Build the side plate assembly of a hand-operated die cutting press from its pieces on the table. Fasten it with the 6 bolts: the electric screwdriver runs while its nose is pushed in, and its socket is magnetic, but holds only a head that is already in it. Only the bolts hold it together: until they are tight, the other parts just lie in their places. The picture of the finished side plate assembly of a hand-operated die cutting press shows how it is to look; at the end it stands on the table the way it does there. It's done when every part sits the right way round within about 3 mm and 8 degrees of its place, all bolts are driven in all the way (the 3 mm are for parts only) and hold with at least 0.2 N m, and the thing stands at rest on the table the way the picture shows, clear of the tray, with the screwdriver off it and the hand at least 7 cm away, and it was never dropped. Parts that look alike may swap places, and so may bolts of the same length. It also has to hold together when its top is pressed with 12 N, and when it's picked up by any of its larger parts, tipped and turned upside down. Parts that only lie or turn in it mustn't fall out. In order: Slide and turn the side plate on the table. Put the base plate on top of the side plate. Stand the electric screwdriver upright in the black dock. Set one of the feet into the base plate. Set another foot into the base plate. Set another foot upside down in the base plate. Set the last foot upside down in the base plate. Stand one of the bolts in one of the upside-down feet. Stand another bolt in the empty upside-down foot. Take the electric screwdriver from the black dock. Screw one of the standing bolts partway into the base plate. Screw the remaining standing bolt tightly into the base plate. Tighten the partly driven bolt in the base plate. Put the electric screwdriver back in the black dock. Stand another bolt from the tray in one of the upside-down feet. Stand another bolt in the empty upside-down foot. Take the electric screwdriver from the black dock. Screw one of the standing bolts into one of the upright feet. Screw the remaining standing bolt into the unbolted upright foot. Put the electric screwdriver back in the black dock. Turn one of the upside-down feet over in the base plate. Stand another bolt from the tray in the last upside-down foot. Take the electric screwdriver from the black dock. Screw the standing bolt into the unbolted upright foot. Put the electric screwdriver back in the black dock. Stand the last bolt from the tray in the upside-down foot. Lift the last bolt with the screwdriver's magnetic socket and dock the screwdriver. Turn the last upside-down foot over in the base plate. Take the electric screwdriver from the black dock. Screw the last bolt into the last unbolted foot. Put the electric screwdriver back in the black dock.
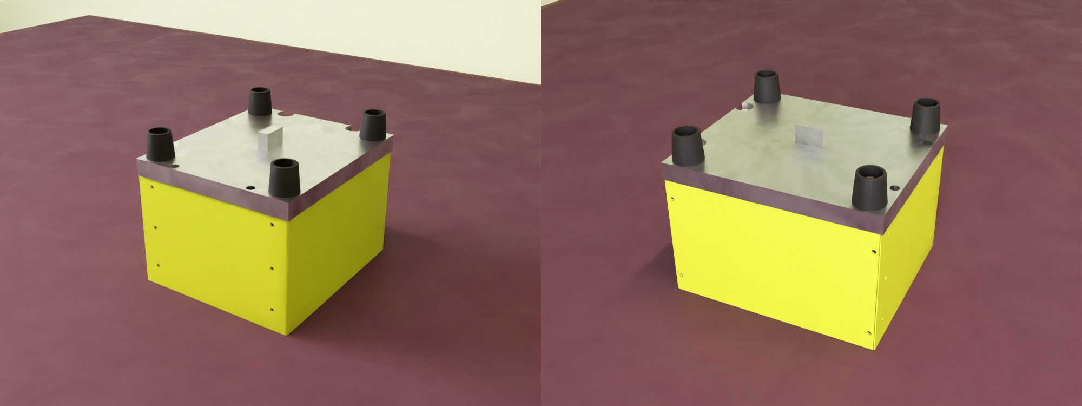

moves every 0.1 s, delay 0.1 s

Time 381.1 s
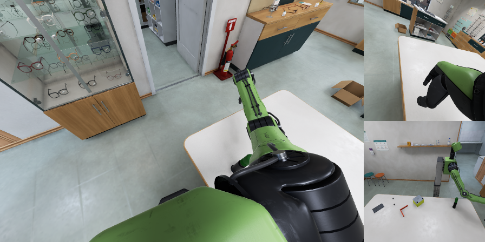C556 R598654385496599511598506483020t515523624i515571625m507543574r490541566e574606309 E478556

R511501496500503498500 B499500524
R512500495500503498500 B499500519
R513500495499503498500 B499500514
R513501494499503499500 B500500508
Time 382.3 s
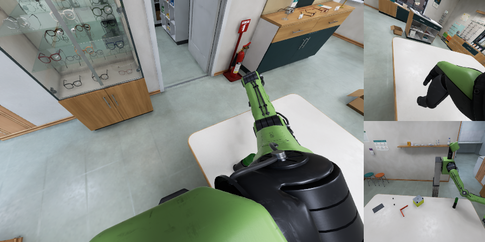C556 R612655380503600508596499473020t515523624i515571625m507543574r490541566e578603308 E478556

R505499498500501500500 B459501484
R506499497500502500500 B455501482
R506499496 B451501481
R503500498 B447501480
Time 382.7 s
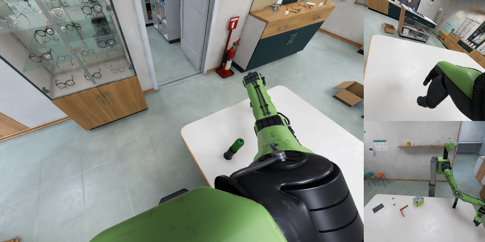C556 R614655379504600508596499471020t515523624i515572625m507543574r490541566e579603308 E478556

R504500498500501499500 B443501478
R505499497 B439501477
R505499497 B435502475
R504500497500501500500 B432502473
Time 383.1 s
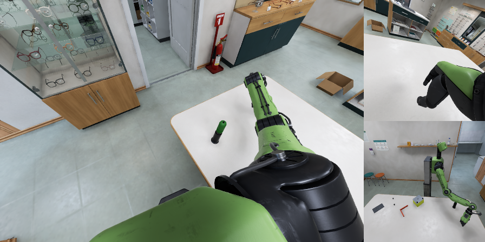C556 R616655378505600507595498469020t515523624i515571625m507543574r490541566e580602308 E478556

R504500497500501500500 B431502473
B429502473
R501499500 B427502472
R501499499500500500500 B425502472
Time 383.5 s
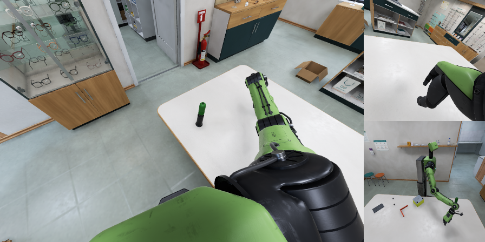C556 R617655378505600507595497468020t515523624i515571625m507543574r490541566e580602308 E478556

R502499498 B425502470
R502500498 B425502470
B425502470
B425502471
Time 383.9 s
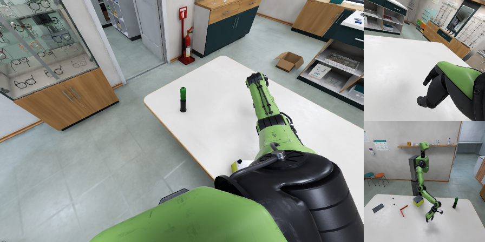C556 R618655377506600507595497468020t515523624i515571625m507543574r490541566e580602308 E478556

B426502471
R498499499 B427502472
B429502472
R497500501 B431502473
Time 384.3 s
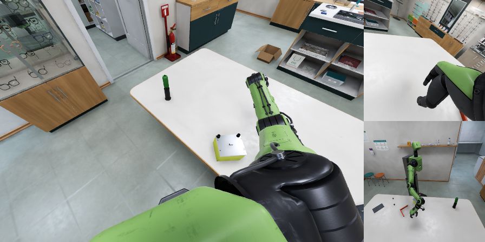C556 R618655377506600507595497468020t515523624i515571625m507543574r490541566e580602308 E478556

R497500501 B433502474
R496499501 B436502476
R496499501500499500500 B440502477
R496500502 B444502479
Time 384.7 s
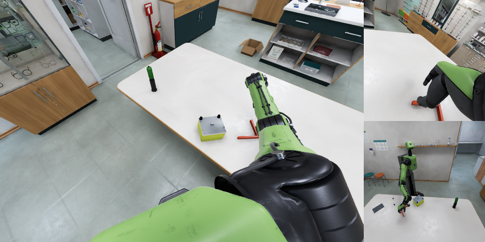C556 R617655378505600507595497468020t515523624i515571625m507543574r490541566e580602308 E478556

R495500502500499500500 B447501481
R495499502 B451501483
R495500502500499500500 B456501483
R497500501 B461501484
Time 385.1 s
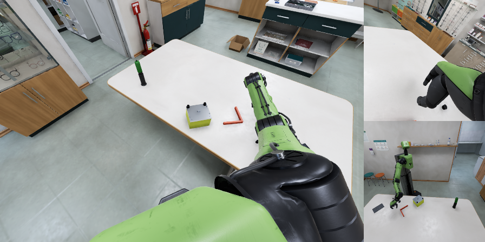C556 R615655378505600508595498470020t515523624i515571625m507543574r490541566e579603308 E478556

R496500502 B466501487
R494499503500499500500 B470501489
R493499504500499501500 B476501492
R493500503500499501500 B482500495
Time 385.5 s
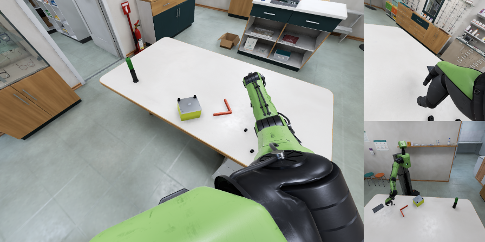C556 R613655379504600508596498471020t515523624i515571625m507543574r490541566e579603308 E478556

R493500503 B487500497
R494501503500499500500 B492500497
R496500502
R497500501500499500500
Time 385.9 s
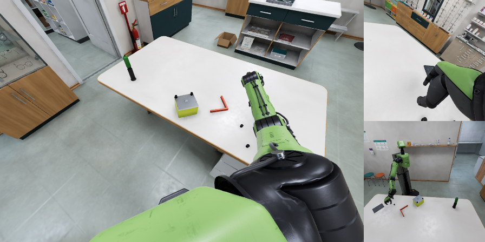C556 R611655380503600509596500472020t515523624i515571625m507543574r490541566e578603308 E478556

R498500501
hold
hold
hold
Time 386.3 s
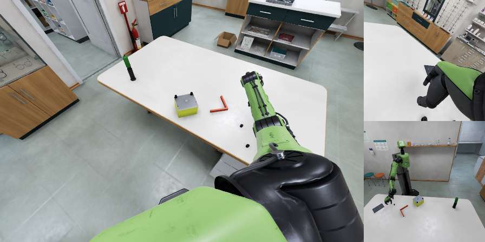C556 R610655380503600509596500473020t515523624i515571625m507543574r490541566e578604308 E478556

R499500501
R498500501
hold
R499500500500500500500
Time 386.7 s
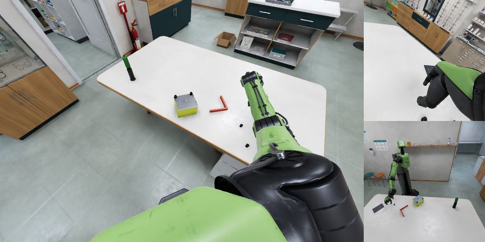C556 R610655380502600509596500473020t515523624i515571625m507543574r490541566e578604308 E478556

hold
R498504496499501500500
R496510491498502500500
R492519482497504499500
R490527473496506499500
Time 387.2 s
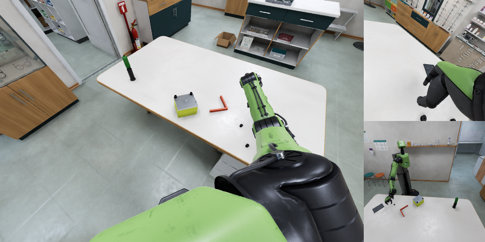C556 R609657379502600507596500472020t515523624i515571625m507543574r490541566e577605307 E478556

R488532467495507499500
R486532465494507499500
R488526469495506499500
R492517478497505499500
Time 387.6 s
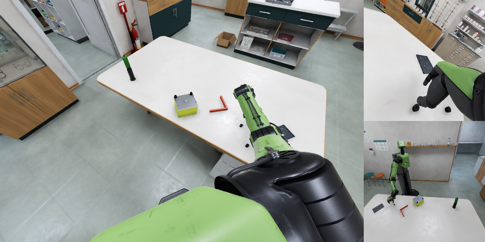C556 R604669365505600500593495463020t515523624i515571625m507543574r490541566e576612301 E478556

R496509488
R498503495499501500500
hold
hold
